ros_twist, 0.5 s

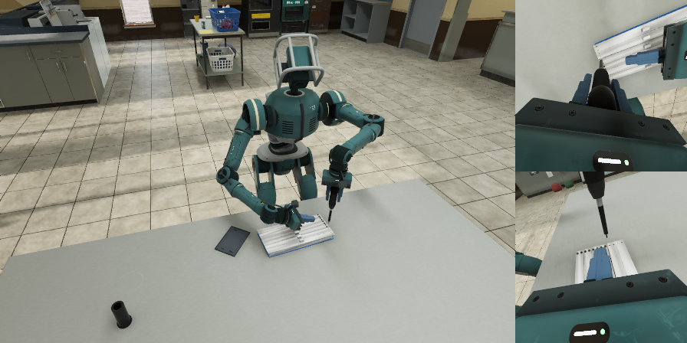R 513 -85 89, 0 93 -37, 100 0 0, 0. L 527 -7 200, 0 0 -100, -50 -87 0, 35. Base. Camera 1366 -572 999, -79 23 -57, 28 96 0

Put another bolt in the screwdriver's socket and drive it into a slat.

right_twist: {linear: {x: 0.052, y: -0.050, z: -0.047}, angular: {x: -0.96, y: -0.01, z: 0.00}}
right_gripper: {position: 0.000}
left_twist: {linear: {x: 0.001, y: 0.001, z: -0.020}, angular: {x: 0.00, y: 0.00, z: 0.00}}
left_gripper: {position: 0.000}
cmd_vel: {linear: {x: 0.000, y: 0.000}, angular: {z: 0.000}}
